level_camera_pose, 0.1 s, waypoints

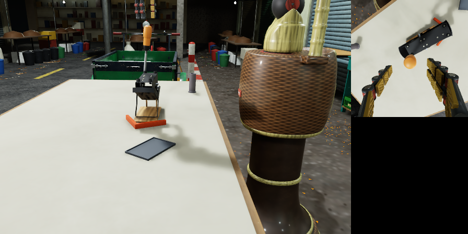R -122 -27 1316, 4 100 5, -49 7 -87, 80. Base. Camera 400, 0 31 95, 100 -1 0
R470493579504600505451507413080 B500500500

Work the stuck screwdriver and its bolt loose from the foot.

R469494579502600507471507405080
